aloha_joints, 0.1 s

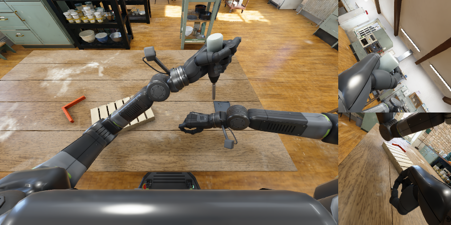R joints 77 63 -103 130 86 -20 -18, 309 -78 826, -2 32 -95, 26 92 31, 0, tips 18 41 105, 20 54 107, 7 45 63, -10 43 56, -22 42 51. L joints 49 10 -51 114 80 -13 67, 350 -165 1179, -48 -80 36, -88 43 -23, 0, tips 35 -63 103, 20 -36 69, 5 -35 69, -9 -31 65, -21 -29 64. Torso joints 249. Base. Head 0 53. Camera 104 -2 1323, 53 0 -85, 0 -100 0
[0.851, 0.180, -0.891, 1.994, 1.391, -0.223, 1.173, 0.00, 0.035, -0.063, 0.103, 0.020, -0.036, 0.069, 0.005, -0.035, 0.069, -0.009, -0.031, 0.065, -0.021, -0.029, 0.064, 1.342, 1.096, -1.799, 2.262, 1.493, -0.355, -0.312, 0.00, 0.018, 0.041, 0.105, 0.020, 0.054, 0.107, 0.007, 0.045, 0.063, -0.010, 0.043, 0.056, -0.022, 0.042, 0.051, 0.249, 0.000, 0.000, 0.000, 0.001, 0.931]

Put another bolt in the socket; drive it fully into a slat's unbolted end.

[0.880, 0.187, -0.932, 1.973, 1.461, -0.171, 1.098, 0.00, 0.034, -0.065, 0.102, 0.020, -0.045, 0.056, 0.006, -0.046, 0.059, -0.011, -0.043, 0.053, -0.022, -0.040, 0.048, 1.241, 1.109, -1.751, 2.274, 1.261, -0.255, -0.019, 0.00, 0.019, 0.046, 0.103, 0.020, 0.049, 0.104, 0.007, 0.045, 0.063, -0.010, 0.043, 0.057, -0.021, 0.042, 0.051, 0.250, 0.000, 0.000, 0.000, 0.001, 0.931]
